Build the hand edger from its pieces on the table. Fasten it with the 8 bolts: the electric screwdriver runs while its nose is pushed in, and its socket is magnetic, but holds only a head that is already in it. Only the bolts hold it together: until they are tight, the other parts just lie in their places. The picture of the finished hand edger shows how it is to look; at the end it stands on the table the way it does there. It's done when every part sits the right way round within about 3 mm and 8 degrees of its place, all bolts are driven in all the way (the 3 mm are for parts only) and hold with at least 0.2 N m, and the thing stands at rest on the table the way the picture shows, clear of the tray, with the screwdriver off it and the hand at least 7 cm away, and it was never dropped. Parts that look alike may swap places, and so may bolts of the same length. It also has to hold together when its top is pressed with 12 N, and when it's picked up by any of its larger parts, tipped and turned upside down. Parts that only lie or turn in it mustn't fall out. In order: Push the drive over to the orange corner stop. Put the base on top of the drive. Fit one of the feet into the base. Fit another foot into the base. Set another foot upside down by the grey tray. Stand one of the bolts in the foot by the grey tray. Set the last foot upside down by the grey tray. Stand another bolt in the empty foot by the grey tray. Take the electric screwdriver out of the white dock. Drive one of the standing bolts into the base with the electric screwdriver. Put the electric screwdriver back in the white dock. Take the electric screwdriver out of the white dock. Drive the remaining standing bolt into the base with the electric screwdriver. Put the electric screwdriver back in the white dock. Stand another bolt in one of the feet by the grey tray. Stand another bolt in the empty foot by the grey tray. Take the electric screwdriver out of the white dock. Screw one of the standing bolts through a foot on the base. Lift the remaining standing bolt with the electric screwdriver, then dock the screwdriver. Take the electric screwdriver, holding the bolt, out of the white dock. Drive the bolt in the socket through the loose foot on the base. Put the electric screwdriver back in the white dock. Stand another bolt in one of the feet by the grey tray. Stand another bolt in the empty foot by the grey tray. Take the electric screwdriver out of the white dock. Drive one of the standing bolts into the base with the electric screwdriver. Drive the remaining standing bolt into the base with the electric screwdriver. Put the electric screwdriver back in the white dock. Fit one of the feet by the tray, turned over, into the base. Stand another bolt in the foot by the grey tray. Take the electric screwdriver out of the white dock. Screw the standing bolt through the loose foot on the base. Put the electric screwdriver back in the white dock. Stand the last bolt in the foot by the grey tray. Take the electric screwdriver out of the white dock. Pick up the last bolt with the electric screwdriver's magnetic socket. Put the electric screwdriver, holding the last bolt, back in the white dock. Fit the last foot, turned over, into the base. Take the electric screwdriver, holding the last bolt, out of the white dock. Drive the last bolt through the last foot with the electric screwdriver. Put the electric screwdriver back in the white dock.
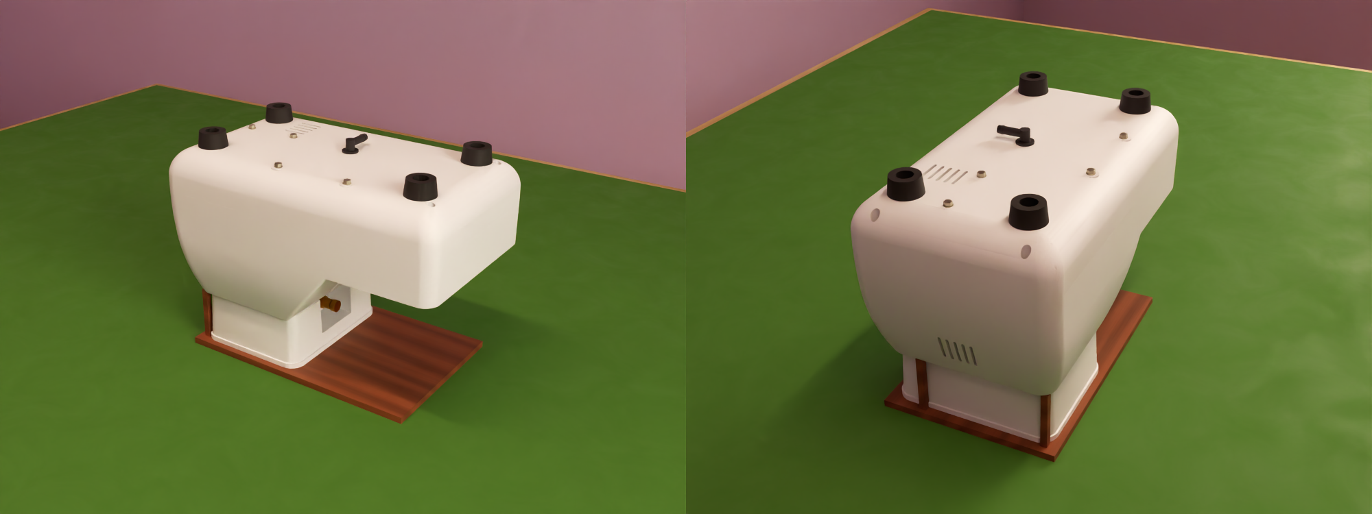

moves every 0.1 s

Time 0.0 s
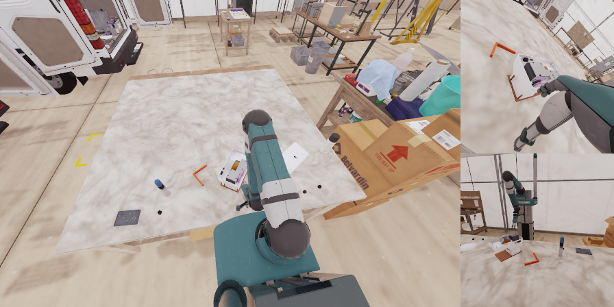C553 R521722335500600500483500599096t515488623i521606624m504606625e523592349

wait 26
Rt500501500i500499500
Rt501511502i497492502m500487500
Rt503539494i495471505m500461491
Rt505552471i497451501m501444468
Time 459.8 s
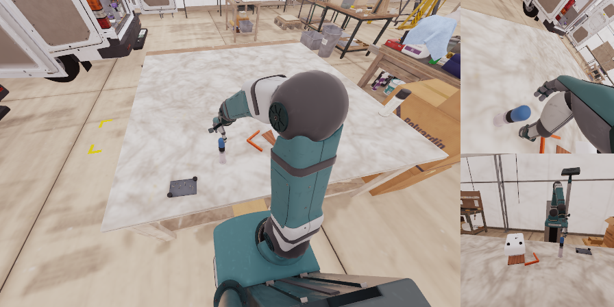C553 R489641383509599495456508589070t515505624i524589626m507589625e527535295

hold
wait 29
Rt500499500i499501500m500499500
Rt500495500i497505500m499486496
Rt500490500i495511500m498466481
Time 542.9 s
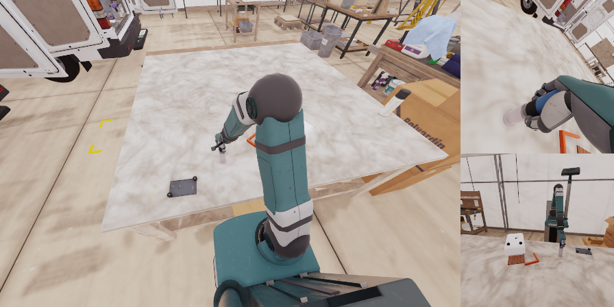C553 R489669383506600495458507591032t515525624i524572625m506571625e520544312

hold
Rt500504499
hold
hold
R501505499
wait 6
Rt501511498i499495500m500494499
Rt502521494i499490498m500489496
Rt503527491i498487497m500486495
hold
Rt502528491i498487497m500486496
hold
Rm500486495
hold
hold
hold
hold
R501497499
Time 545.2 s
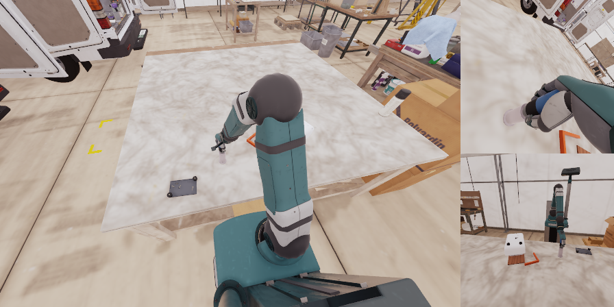C553 R489669384506600495458507591028t515527624i524570625m507569625e520544312

R501487499
R501473499
R501461499
R500458500
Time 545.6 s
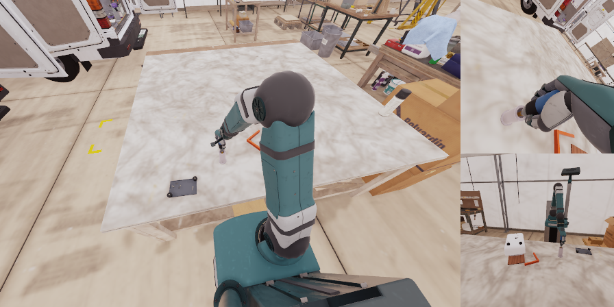C553 R489659383507600495458507591028t515527624i524570625m507570625e523540305

R499458501
R495459500500499500500
R491461496500498500500
R482464488500495500500
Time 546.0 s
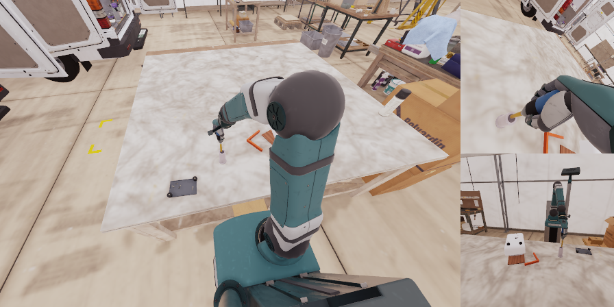C553 R488644383507600495457507590028t515527624i524570625m507570625e526535294

R471469480500493500500
R466483476500491500500
R464498475500490500500
R464514475500490500500
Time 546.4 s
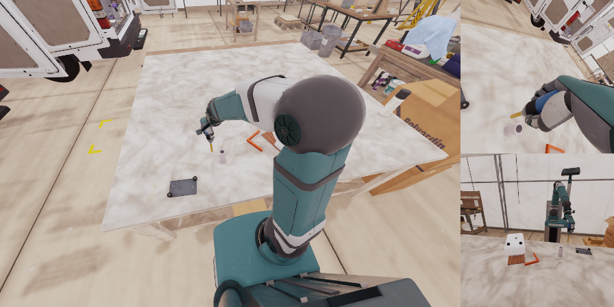C553 R474634373507600496446507584028t515527624i524570625m507570625e526533288

R465525474500491501500t503527490
R466530473500491501500
R467529472500491501500
R469528472500491501500t502527490
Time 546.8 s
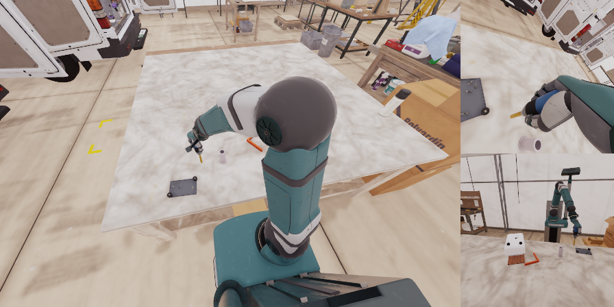C553 R460646363507600498435507575028t516527624i524570625m507570625e520535291

R472527472500492501500
R479523476500494501500
R486516482500495500500
R493509489
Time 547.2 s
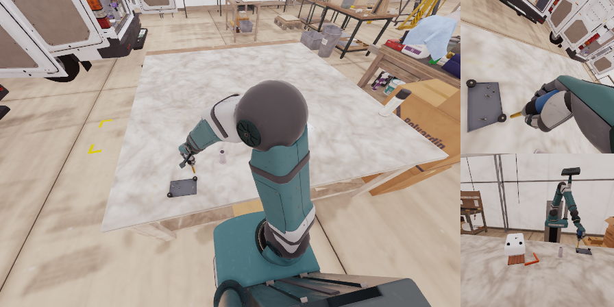C553 R452655354507600498428506569028t516527624i524570625m507570625e514538293

R497503495
R499500498
hold
hold
R500499500500500500500
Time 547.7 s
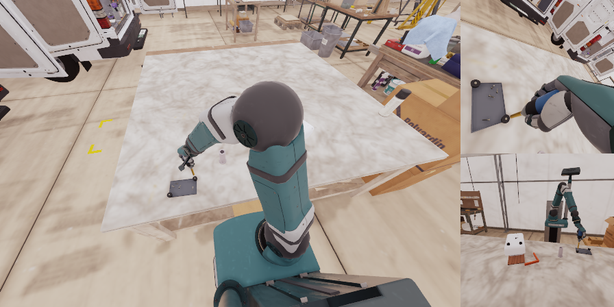C553 R451657352507600498427506568028t516527624i524570625m507570625e513538293

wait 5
Ri499487496
hold
hold
hold
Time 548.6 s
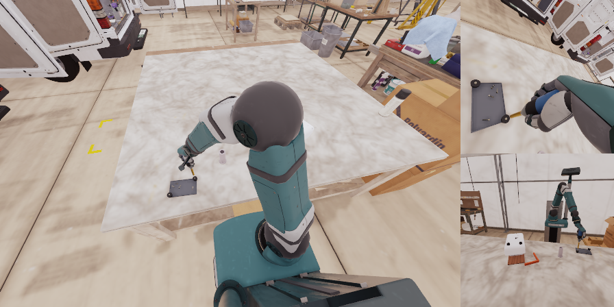C553 R451657352507600498427506568028t516527624i525570625m507570625e513538293

Rm499485495
hold
hold
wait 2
R500503499
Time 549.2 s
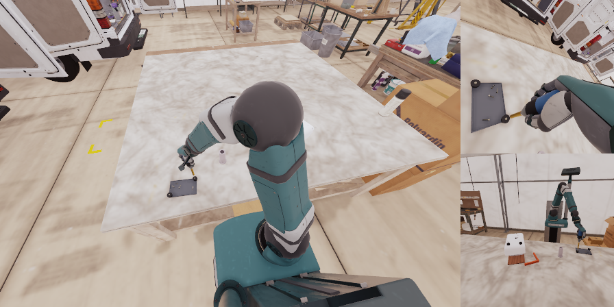C553 R451657352507600498427506568028t516527624i525570625m506569625e513538293

R499509498499499499500
R499512497m499485494
R498511498500499499500
R499508498500499499500
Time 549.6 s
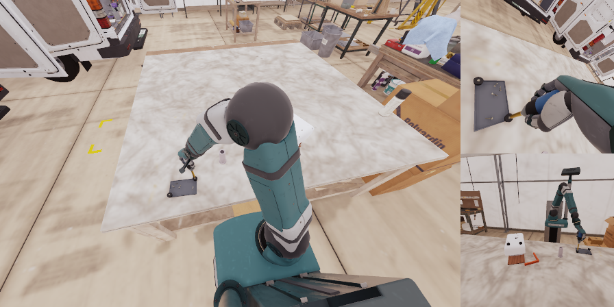C553 R450661351508600497426508567028t516527624i524570625m506569625e510540296

R499507499
R499504500
R500501500
hold
